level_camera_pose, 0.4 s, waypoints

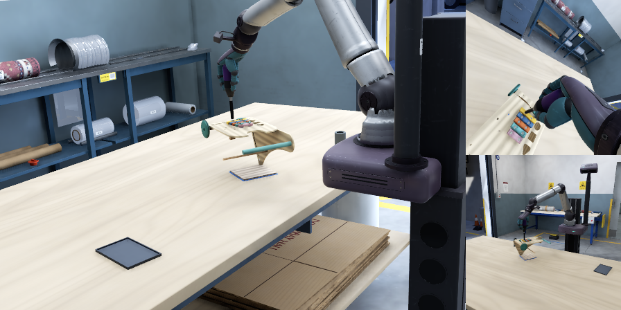R -34 330 1906, -1 100 -2, -57 1 82, 26, tips 14 25 124, 19 66 125, 4 66 125, -13 59 122, -28 61 109. Base. Camera 622, -2 28 96, 100 6 0
R491583726499600498443501582026t500500500i500500500m500500500r500500500l500500500 B500500500

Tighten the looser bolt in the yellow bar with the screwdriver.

R491584726499600499443501582011t503536485i500479492m501488496
